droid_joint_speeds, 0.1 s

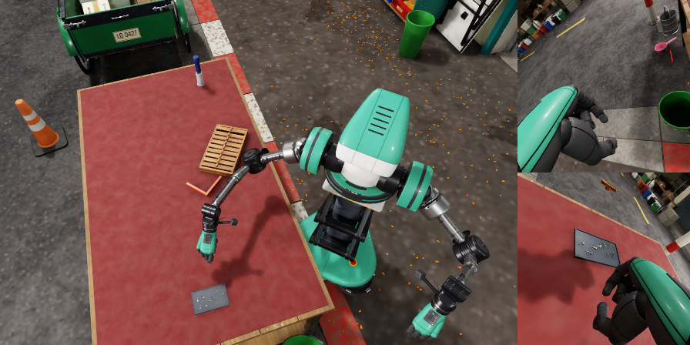R joints 27 58 -7 85 70 -60 -19, 571 -447 61, 7 3 -100, 96 27 7, 2, tips 17 34 107, 18 60 108, 7 43 74, -10 40 66, -21 39 59. L joints 54 61 -15 104 70 -89 7, 541 350 262, 0 -1 -100, -96 26 0, 14, tips 15 -26 124, 15 -67 126, 6 -43 75, -10 -40 66, -21 -39 59. Torso joints 203. Base. Camera 1003 29 1579, -50 -27 -83, -45 89 -2

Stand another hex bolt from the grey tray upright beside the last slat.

[0.92, -0.57, -0.52, -0.75, -0.39, -0.07, -0.12, 0.97, 0.000, 0.000, 0.000, 0.000, 0.000, 0.000, 0.000, 0.000, 0.000, 0.000, 0.000, 0.000, 0.000, 0.000, 0.000, 0.00, 0.00, 0.00, 0.01, 0.00, 0.00, 0.00, 0.85, 0.000, 0.000, 0.000, 0.000, 0.000, 0.000, 0.000, 0.000, 0.000, 0.000, 0.000, 0.000, 0.000, 0.000, 0.000, 0.000, 0.000, 0.000, 0.00]
